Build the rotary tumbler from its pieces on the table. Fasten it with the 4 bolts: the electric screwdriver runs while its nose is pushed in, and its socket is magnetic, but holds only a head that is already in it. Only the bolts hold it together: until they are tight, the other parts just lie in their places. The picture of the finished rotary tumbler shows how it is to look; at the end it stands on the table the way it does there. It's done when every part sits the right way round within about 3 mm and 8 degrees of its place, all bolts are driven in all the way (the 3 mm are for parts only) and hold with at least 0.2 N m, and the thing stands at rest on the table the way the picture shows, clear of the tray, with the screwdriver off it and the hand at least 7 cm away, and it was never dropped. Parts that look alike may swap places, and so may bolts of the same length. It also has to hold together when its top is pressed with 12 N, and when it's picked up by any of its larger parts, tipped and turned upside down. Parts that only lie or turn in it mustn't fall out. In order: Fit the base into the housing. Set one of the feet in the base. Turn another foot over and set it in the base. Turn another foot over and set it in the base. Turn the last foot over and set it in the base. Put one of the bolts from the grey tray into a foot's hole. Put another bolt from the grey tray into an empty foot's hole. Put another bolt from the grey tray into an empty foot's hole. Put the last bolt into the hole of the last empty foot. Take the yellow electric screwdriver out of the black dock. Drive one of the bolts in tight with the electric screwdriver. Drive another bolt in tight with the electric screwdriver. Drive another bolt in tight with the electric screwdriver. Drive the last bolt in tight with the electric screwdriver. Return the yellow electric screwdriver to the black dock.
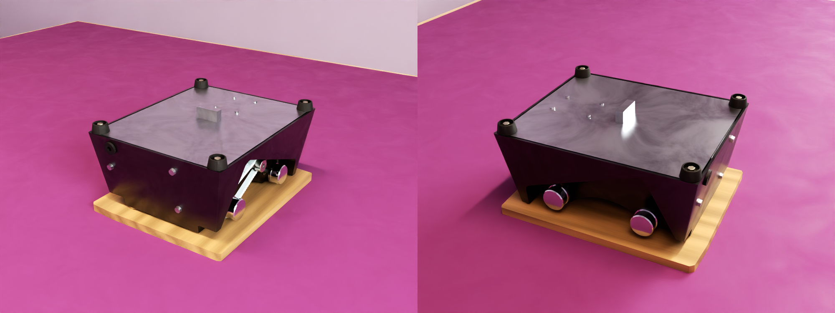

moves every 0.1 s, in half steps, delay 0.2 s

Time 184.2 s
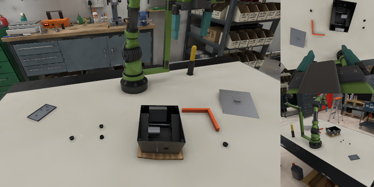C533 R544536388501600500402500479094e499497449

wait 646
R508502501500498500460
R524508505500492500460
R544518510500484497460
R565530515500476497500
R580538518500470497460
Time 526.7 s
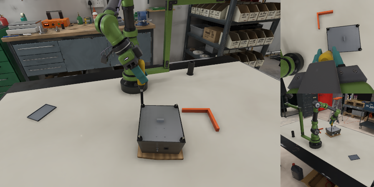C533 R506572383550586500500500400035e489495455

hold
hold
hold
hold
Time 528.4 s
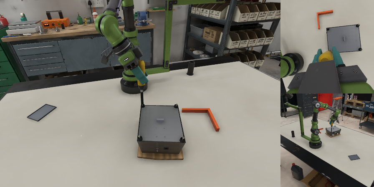C533 R506572383550586500500500400035e489495455

hold
hold
hold
hold
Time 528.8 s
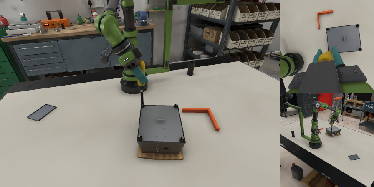C533 R506572383550586500500500400035e489495455

R500500500
hold
R502500499
hold
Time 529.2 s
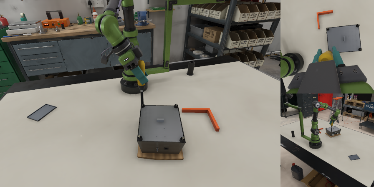C533 R506572383550586500500500400035e489495455

R503500500
hold
hold
hold
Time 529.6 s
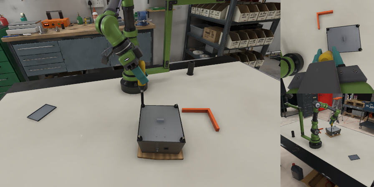C533 R506572383550586500500500400035e489495455

hold
hold
R500498500
hold
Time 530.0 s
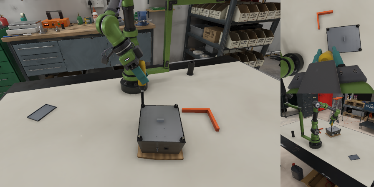C533 R506572383550586500500500400035e489495455

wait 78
R500502500
R500504500
R500506500
hold
hold
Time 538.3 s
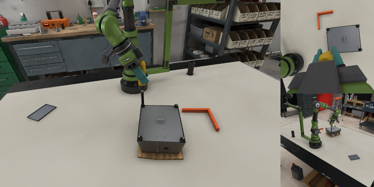C533 R506572383550586500500500400035e489495455

hold
hold
hold
hold
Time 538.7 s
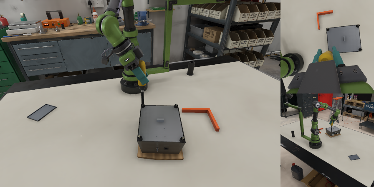C533 R506573383550586500500500400035e489495455

hold
hold
hold
hold
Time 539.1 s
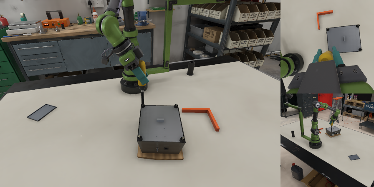C533 R506573383550586500500500400035e489495455

hold
hold
hold
hold
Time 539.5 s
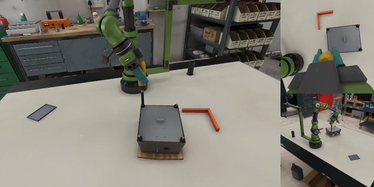C533 R506573383550586500500500400035e489495455

hold
hold
hold
hold
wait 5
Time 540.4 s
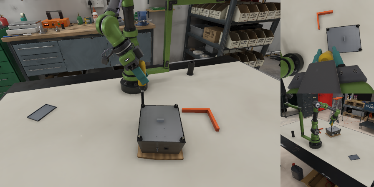C533 R506573383550586500500500400035e489495455

hold
hold
hold
hold
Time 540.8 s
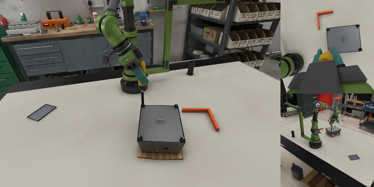C533 R506573383550586500500500400035e489495455

hold
hold
hold
hold
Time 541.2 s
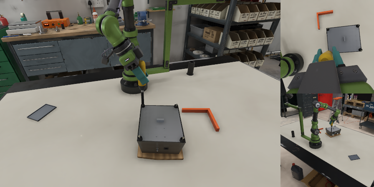C533 R506573383550586500500500400035e489495455

hold
hold
hold
hold
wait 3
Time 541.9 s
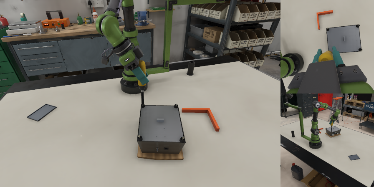C533 R506573383550586500500500400035e489495455

hold
hold
hold
hold
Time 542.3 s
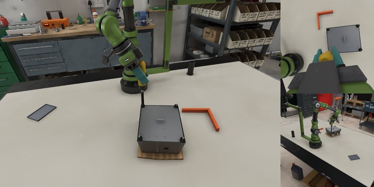C533 R506573383550586500500500400035e489495455

hold
hold
hold
hold
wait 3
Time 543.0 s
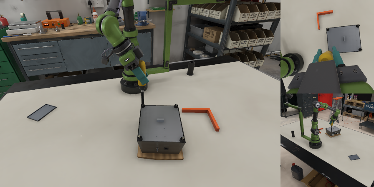C533 R506573383550586500500500400035e489495455

hold
hold
hold
hold
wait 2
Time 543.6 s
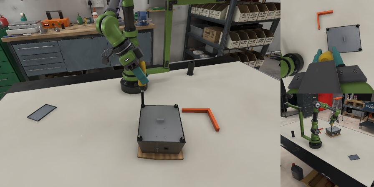C533 R506573383550586500500500400035e489495455

hold
hold
hold
hold
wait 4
